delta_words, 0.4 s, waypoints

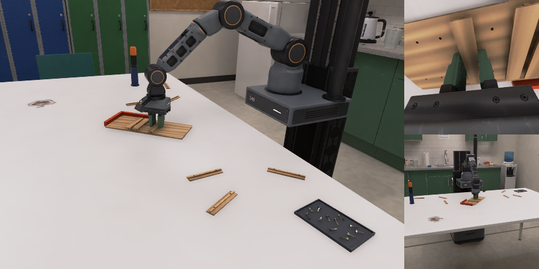R -158 446 1082, 0 100 0, -96 0 28, 22. Base. Camera 469, 1 41 91, 100 -3 0

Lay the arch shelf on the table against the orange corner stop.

R right 0 open 15
